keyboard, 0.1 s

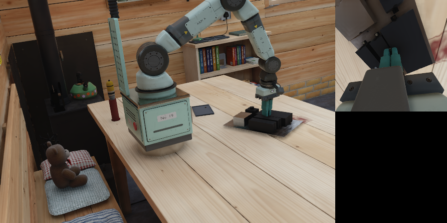R 370 558 1455, -5 99 9, 88 0 47, 6. Camera 622, -4 33 94, 99 11 0

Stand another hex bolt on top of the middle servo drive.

> x6
